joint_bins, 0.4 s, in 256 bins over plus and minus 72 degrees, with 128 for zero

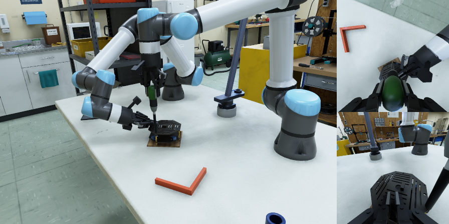R joints 18 44 77 60 56 21, 452 -6 841, -86 30 -41, 35 94 -5, 8. L joints 27 7 98 105 90 48, 472 55 1006, 1 -1 -100, 36 -93 1, 36. Camera 917 860 1295, -50 -78 -38, -83 55 -5

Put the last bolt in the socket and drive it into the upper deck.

128 128 128 128 128 128 27 128 128 128 128 128 128 79
